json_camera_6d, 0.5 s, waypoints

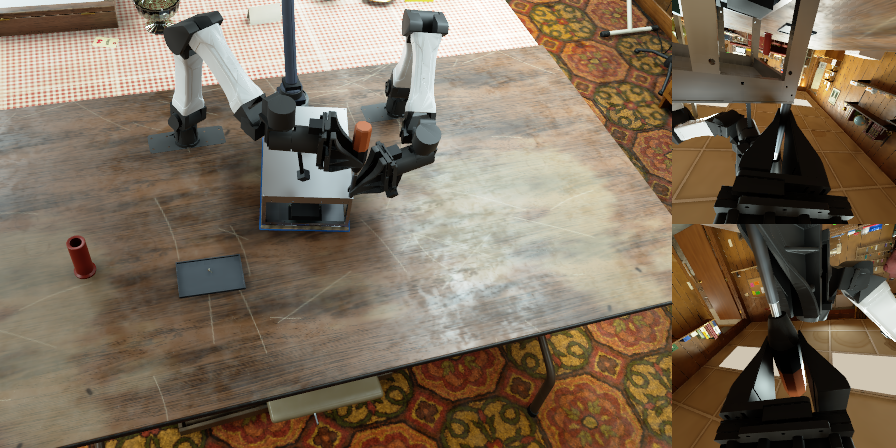R 47 -143 1491, 99 8 6, 2 -77 64, 36. L 40 -77 1573, -91 34 -24, 42 73 -54, 10. Camera 2071, 9 -62 -78
{"right": {"position": [0.047, -0.143, 1.491], "rotation": [-0.101, 0.632, 0.768, 0.022, -0.771, 0.637], "gripper": 0.036}, "left": {"position": [0.040, -0.077, 1.573], "rotation": [0.006, 0.595, 0.804, 0.416, 0.730, -0.543], "gripper": 0.010}}

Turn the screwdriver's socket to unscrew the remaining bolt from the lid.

{"right": {"position": [0.047, -0.143, 1.491], "rotation": [-0.101, 0.632, 0.768, 0.021, -0.770, 0.637], "gripper": 0.026}, "left": {"position": [0.040, -0.077, 1.573], "rotation": [0.005, 0.596, 0.803, 0.418, 0.728, -0.543], "gripper": 0.000}}
